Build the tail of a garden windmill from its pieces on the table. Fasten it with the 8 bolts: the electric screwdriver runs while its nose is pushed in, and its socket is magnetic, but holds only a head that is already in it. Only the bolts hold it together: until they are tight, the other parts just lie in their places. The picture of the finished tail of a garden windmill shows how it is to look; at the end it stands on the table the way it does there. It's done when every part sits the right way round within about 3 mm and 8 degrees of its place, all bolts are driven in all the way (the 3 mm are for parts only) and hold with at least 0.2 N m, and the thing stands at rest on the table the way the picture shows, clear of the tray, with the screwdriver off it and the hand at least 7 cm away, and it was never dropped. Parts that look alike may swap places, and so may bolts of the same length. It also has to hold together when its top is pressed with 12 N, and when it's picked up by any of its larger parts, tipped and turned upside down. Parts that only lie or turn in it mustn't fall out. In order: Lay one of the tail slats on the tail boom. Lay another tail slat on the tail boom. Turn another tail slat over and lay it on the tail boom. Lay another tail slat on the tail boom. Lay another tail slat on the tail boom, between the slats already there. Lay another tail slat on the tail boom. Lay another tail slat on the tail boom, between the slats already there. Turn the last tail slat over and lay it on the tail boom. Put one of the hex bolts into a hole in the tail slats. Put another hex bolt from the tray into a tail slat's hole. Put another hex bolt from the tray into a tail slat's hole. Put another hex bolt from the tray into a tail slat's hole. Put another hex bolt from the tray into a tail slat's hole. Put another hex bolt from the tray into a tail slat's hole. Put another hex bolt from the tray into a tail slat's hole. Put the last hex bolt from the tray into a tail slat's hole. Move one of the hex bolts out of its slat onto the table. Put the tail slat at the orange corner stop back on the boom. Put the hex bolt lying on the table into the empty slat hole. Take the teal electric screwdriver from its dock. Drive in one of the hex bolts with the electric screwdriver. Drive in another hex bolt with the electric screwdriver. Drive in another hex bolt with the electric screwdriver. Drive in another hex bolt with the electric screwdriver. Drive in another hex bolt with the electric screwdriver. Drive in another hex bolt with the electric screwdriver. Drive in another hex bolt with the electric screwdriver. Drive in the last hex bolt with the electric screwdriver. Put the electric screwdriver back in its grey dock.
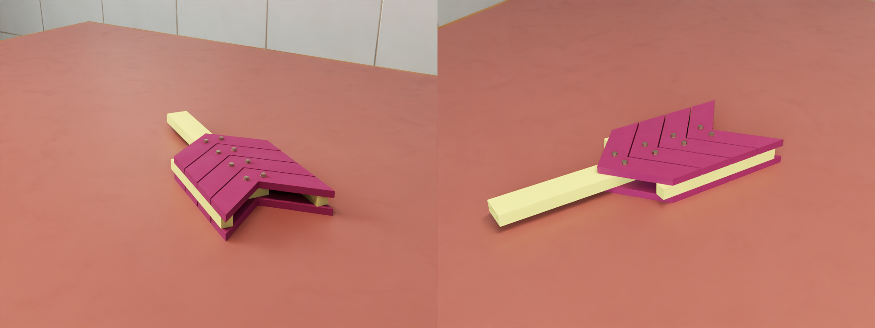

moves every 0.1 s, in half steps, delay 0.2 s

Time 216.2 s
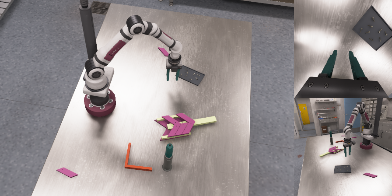C554 R543865553501600499600499505039

R488506597503480500500
R486508598503480500500
R489508601502480499500
R488510604502480499500
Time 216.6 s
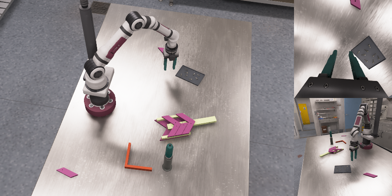C554 R541866574501600499598500519039

R488514607503480500500
R485514607503478500500
R483514603503478500500
R484518595503478500500
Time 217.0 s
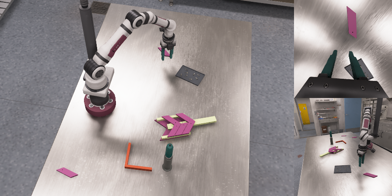C554 R538868597501600499594500534039

R489520583503478500500
R494516569503482500500
R496510552503488500500
R498504527
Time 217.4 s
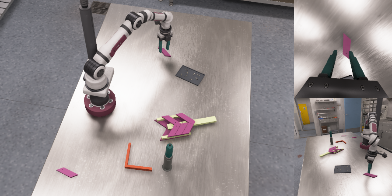C554 R535872616500600499588500548039

R501502507502498499500
hold
hold
R501500502
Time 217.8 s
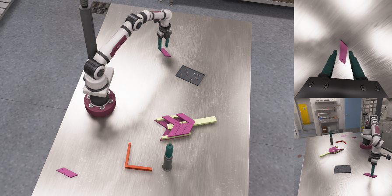C554 R534873621501600499586500552039

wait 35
R502506499
R503516498
R503522498
R502520499
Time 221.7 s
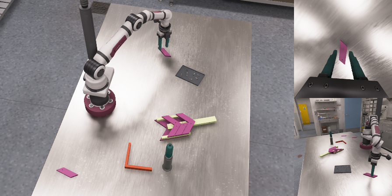C554 R535873621501600500586500552039

R502514499
R502510499
R500506500
hold
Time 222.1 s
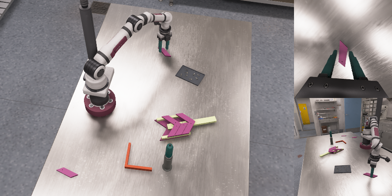C554 R535877620501600499586500552039

R501502502
R501502502500500500495
R500500500
hold
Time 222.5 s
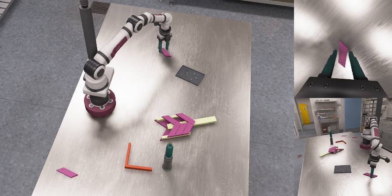C554 R535878621501600499586500552039

R500498500502500499495
R500500500
R500500500500500500495
hold
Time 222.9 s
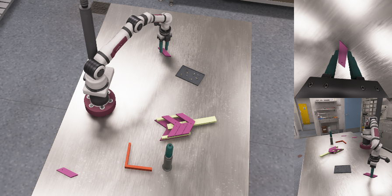C554 R535878621501600500586499552029

hold
R500500500500500500495
hold
hold
R500500500500500500504
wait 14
R499496496
R498488488
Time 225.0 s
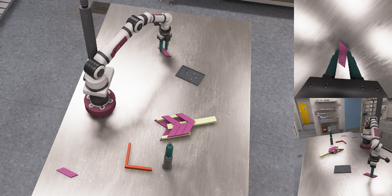C554 R535878621501600500586499552027

R502482473500498500500
R507480451498494501500
R508478430498492501500
R510476413498492501500
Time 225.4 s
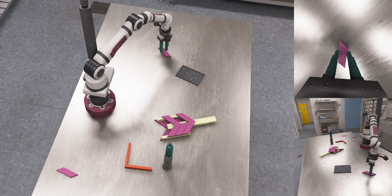C554 R535875616501600501585499553027

R508476401498492501500
R506480395497492500500
R508486394497492500500
R510488394497492502500
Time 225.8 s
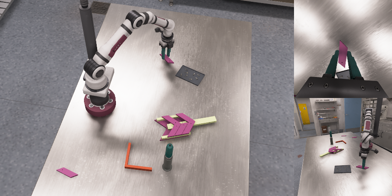C554 R537870597501600501582498558027

R510488394497492502500
R508490394497494500500
R506490393497494500500
R509490393496492501500
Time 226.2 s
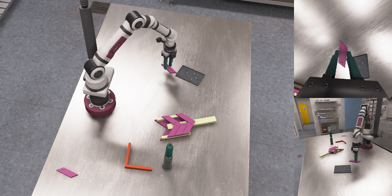C554 R539868572501600502578498563027

R512492396496492501500
R514496396497492500500
R516498395497492500500
R516498395497494500500
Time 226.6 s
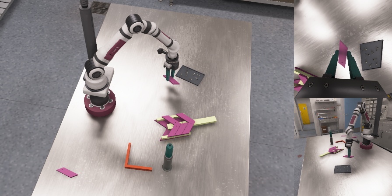C554 R541866552501600501574499567027

R512498393497494500500
R511500392497492500500
R511502392497492500500
R510502394497492500500
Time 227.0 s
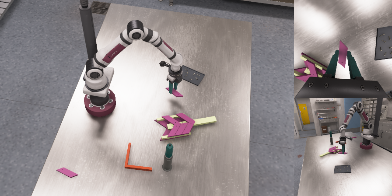C554 R544866529501600501571498571027

R510504397497492500500
R509508403497490500500
R510508413497490500500
R507510428497494500500
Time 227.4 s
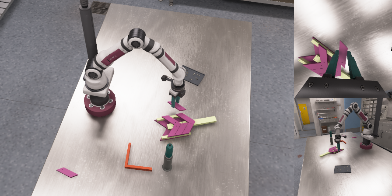C554 R546866507501600502566498575027

R506508449497496500500
R503504475
hold
hold
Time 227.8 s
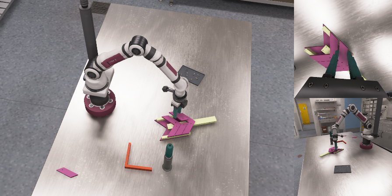C554 R547868494501600501563499578027

hold
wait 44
R499506498
R496512498501500502500
R496512501
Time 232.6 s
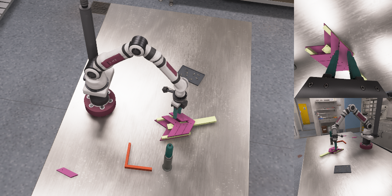C554 R547869493501600500563499578027

R498512501
R500510500
R500506500
R502502499
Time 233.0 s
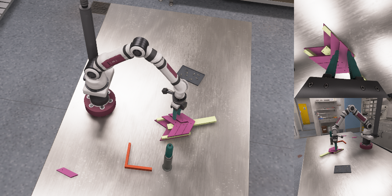C554 R547871494500600501562499578027

R502502499
R502502499
hold
hold
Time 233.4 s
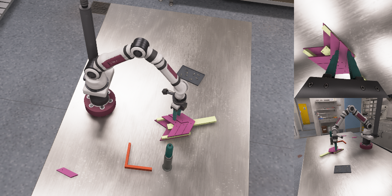C554 R547872493500600501563499578027

R500502500500500500514
R500502500500500500508
hold
R500500500
hold
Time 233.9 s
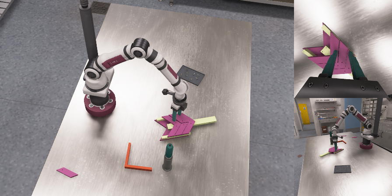C554 R547872493500600501563499578039

hold
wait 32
R503500498
R506498495
R509500493
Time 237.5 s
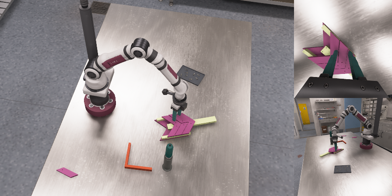C554 R547872493500600501563499578035

R508502491497502500500
hold
hold
R502500499
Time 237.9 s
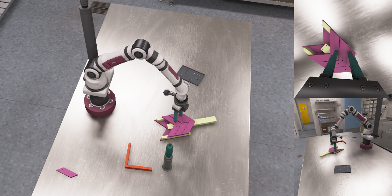C554 R549872492500600500563500577035

R502500499500500500495
R500500500
hold
R500500500500500500495
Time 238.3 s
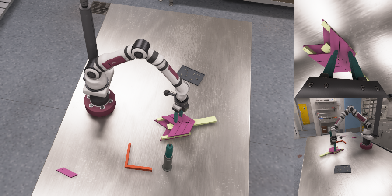C554 R549872491500600500563500577035

hold
R500500500500500500495
hold
R500500500500500500495
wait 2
R502498499
hold
R502500499
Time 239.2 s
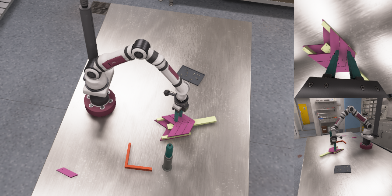C554 R549872491500600500563500577027

R500500497
R500500497500498500515
R502500499500500500507
R500500500
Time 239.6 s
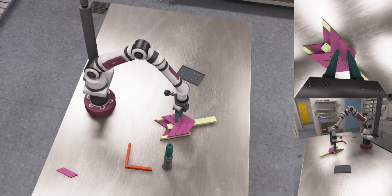C554 R549872491500600500563500578027

R500500500500500500495
hold
hold
hold
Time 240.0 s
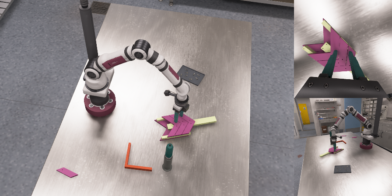C554 R549872491500600500563500578037

hold
hold
R500500500500500500503
hold
hold
R500500500500500500494
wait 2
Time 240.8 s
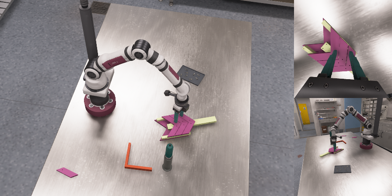C554 R549872491500600500563500578040

hold
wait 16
R497498502
R494498505
R491500507
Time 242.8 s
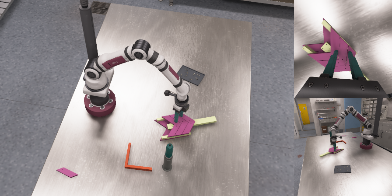C554 R549872491500600500563500578034

R490500510
R489502512
R488502510500498500500
R489502506
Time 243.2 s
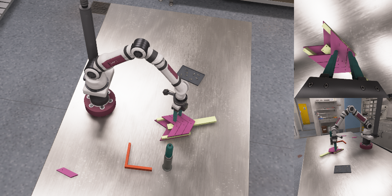C554 R548872493501600500563500578034

R493502503
R495502504
hold
hold
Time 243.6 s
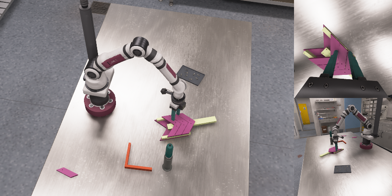C554 R545872494501600500562499578034

R500502500500500500495
hold
hold
R500502500500500500495
hold
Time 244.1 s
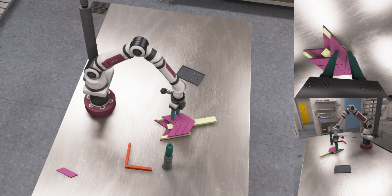C554 R545872494501600500562499578030

R500502500500500500495
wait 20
R500498500
R500492500
R502488499
R500486500
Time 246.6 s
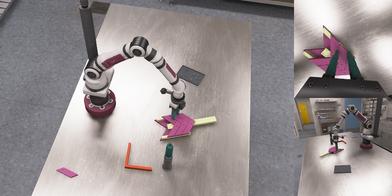C554 R545872494501600500562499578027

R497484500
R489484499
R475484497
R458484492
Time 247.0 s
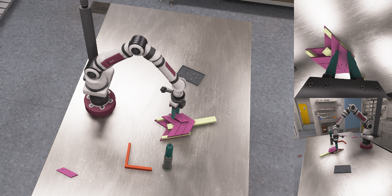C554 R545869494501600500562499578027

R438492490497500500500
R429502488
R436510490497502500500
R452512495
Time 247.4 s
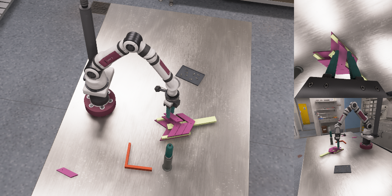C554 R536866493502600499562499578027

R475508497
hold
hold
hold
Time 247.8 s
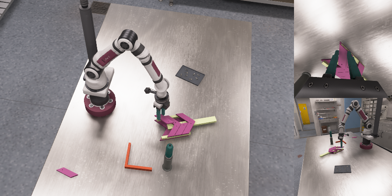C554 R526868492503600498563500578027

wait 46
R500502500
R502508496502500499500
R503512495
R502512496
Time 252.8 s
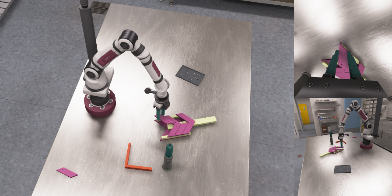C554 R526869491503600499563499578027

R502510499
R501506502
R501504502
R500504500
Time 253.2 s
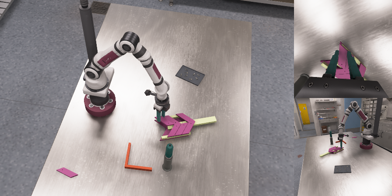C554 R527871491503600499563499578027

hold
hold
R498500501502500499514
R498500501502500499507
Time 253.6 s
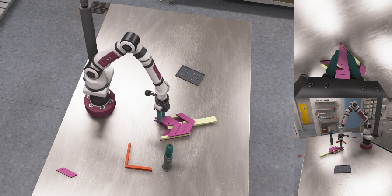C554 R527872491503600499563499578027

R500500500500500500500
hold
hold
hold
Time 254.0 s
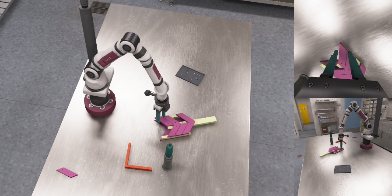C554 R526872491503600499562498578034

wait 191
R499498498
R499494496
R496488488501498502505
R486482473
R473480457501498502500
R458484438501496504500
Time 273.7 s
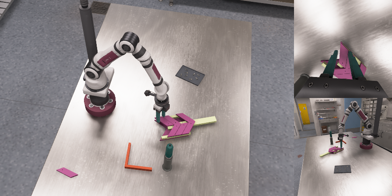C554 R526870490503600500562498578034

R447486427501494504500
R436488420501494504500
R429490418499496506500
R427492418499496506500
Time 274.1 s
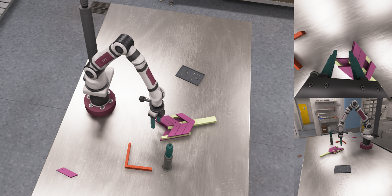C554 R518867477502600501560498580039

R423496420499496506500
R423500426499496506500
R423502429499496506500
R418500430497496505500
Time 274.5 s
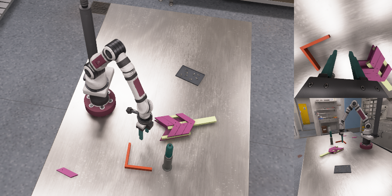C554 R502865460499600503557498582039

R412498432498496507500
R409500437499496506500
R407504441499496506500
R405506445499496506500
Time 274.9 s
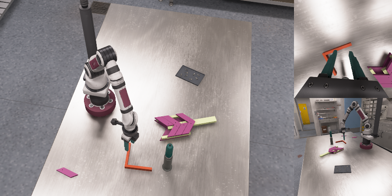C554 R485865445497600504555499584039

R402506451499496506500
R398506453499496506500
R400508455499496506500
R401510456499496506500
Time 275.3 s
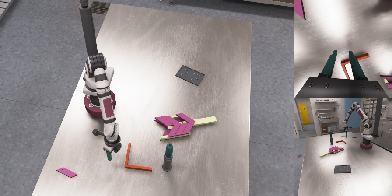C554 R464866434495600505553499585039

R402514461501496507500
R400514465501496507500
R399512470499494506500
R403512475499494506500
